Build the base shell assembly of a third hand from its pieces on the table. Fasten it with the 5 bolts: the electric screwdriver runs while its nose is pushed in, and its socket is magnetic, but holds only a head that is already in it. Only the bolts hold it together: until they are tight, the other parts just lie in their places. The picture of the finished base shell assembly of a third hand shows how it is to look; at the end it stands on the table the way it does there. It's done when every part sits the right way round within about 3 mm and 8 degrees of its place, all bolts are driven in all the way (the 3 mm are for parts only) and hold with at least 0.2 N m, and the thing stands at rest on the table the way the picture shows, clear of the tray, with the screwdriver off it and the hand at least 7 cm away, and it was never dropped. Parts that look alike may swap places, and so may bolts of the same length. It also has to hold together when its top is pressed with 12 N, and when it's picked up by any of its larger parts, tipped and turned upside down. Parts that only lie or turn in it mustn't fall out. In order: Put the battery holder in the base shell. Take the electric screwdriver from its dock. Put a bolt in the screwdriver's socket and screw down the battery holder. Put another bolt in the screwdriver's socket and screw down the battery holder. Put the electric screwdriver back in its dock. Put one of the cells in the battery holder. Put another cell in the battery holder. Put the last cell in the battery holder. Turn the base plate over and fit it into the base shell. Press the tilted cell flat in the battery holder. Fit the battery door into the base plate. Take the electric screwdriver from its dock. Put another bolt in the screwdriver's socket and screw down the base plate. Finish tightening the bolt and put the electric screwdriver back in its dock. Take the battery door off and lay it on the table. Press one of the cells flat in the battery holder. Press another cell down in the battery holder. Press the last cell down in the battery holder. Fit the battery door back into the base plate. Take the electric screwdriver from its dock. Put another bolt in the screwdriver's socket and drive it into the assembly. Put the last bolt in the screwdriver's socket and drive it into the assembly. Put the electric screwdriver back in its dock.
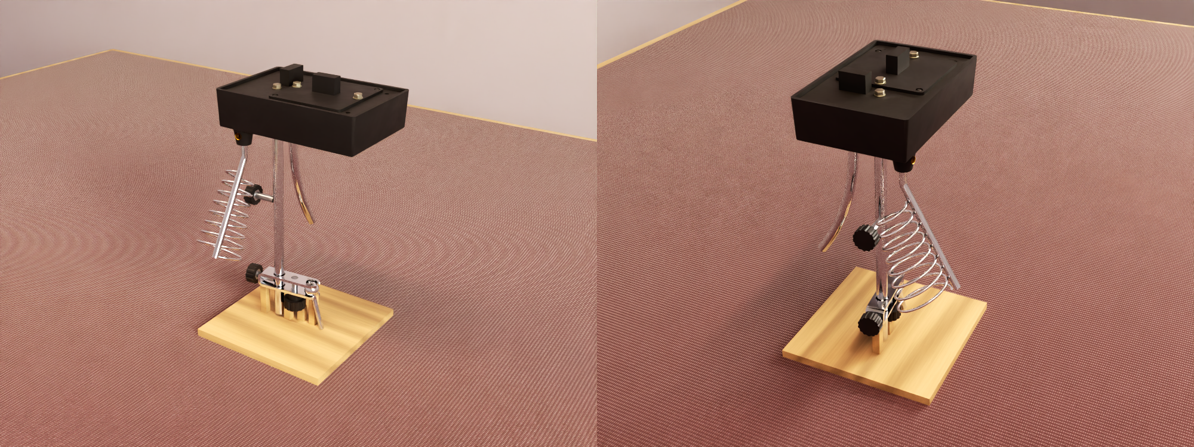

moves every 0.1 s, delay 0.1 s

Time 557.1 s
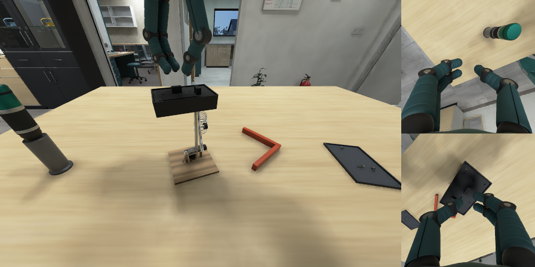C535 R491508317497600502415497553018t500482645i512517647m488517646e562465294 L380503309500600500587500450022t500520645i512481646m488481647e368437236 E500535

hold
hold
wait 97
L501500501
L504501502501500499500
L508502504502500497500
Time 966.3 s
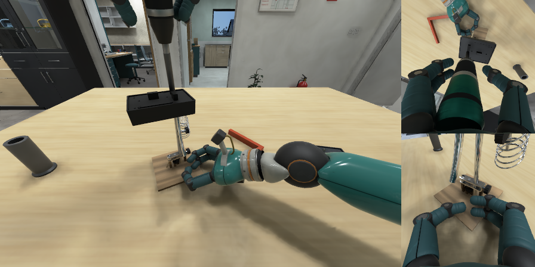C535 R492567310418544537540498592007t500488629i512511631m488511631e599530244 L486491310502598520414512450053t500536645i512466647m488466647e412445285 E500535

hold
hold
hold
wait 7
L500501501
L501502501501500502500
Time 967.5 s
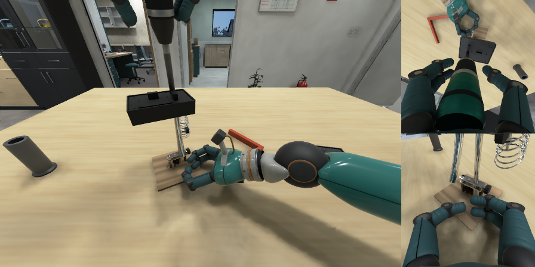C535 R492567310418544537540498592007t500488629i512511631m488511631e599530244 L486491310502598520414512450053t500536645i512466647m488466647e412445285 E500535

L501502501501499503500
L501502501
L500502501500500500500
L500502501
hold
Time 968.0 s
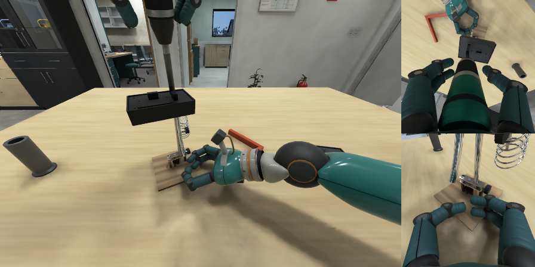C535 R492567310418544537540498592007t500488629i512511631m488511631e599530244 L486492310499598522414511450053t500536645i512466647m488466647e413445286 E500535

hold
hold
hold
hold
hold
hold
hold
hold
Rm500505504
hold
hold
hold
Rm500505505
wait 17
Rm500504506
hold
hold
hold
Rm500505505
hold
hold
hold
Rm500506505
hold
hold
hold
hold
Rm500506504
hold
hold
hold
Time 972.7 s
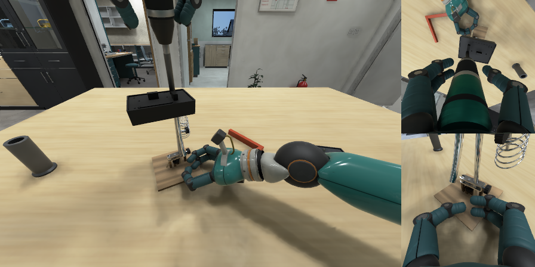C535 R492567310418544536540498592007t500488629i512511631m488511630e599530244 L487492310499598522414511450053t500536645i512466647m488466647e414445286 E500535

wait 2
Rm500505505
L500501501501500500500t500499500i500501500m500501500
L501500500503500501500t500492499i500506499m500506499
L501500498503500502500t500485497i500512498m500511498
L502501498t500476493i500519496m500519496
L502502499t500474491i500521494m500521494
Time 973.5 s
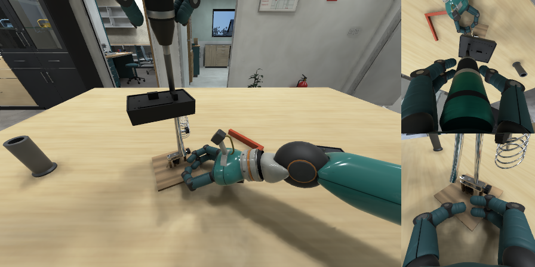C535 R492567310418544537540498592007t500488629i512511631m488511630e599530244 L487492309498597525414511450036t500526644i512473646m488473645e414444286 E500535

Lt500506503i500497502m500497502
Rm500504504 Li500492503
Rm500503504 Lt500513506i500492504m500491504
Rm500502503 Li500499501
Rm500502502 Lt500497500i500504500m500503500
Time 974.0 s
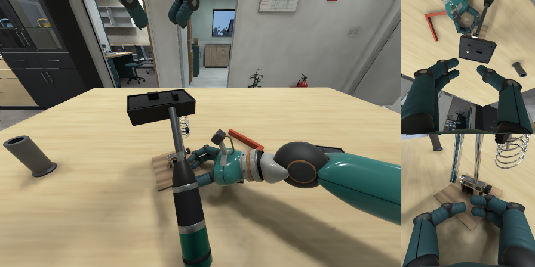C535 R492567310418544537540498592007t500488629i512511631m488512632e599530244 L487492309498597525414511450033t500525645i512475647m488476646e415444286 E500535

Rm500502502 Lt500495500i500506500m500505500
Rm500501501 Lt500495500
Lt500499500i500501500m500501500
Lt500495499i500505499m500504499
R502513497m500500502 Lt500489496i500509497m500508497
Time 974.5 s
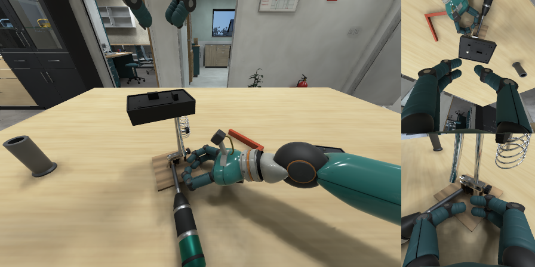C535 R492567310418544537540498592007t500488629i512511631m488512631e599530244 L487492309498597525414511450023t500520645i512480647m488480646e415444286 E500535

Lt500486495i500512496m500511497
Rm500500502
Lt500507503i500495502m500496502
Rm500500501
Lt500510504
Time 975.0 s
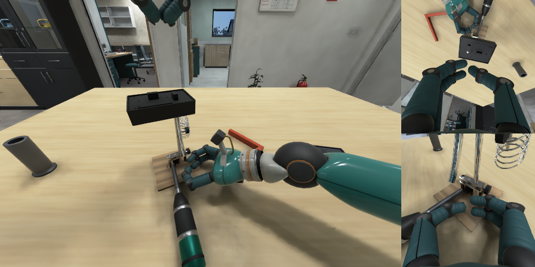C535 R492567310418544537540498592007t500488629i512511631m488512631e599530244 L487492309498597525414511450002t500508641i512490644m488489644e415444286 E500535

Rm500499501
R502513496
hold
hold
hold
hold
hold
Rm500498501
hold
hold
hold
hold
hold
hold
Rm500498501
hold
hold
hold
hold
Rm500497501
hold
hold
hold
hold
hold
hold
hold
hold
hold
hold
hold
Rm500498500
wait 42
Rm500498500
hold
hold
hold
hold
hold
hold
hold
hold
hold
hold
hold
hold
hold
hold
hold
hold
hold
hold
Rm500497501
hold
R502514495
hold
hold
hold
hold
hold
hold
hold
Rm500498500
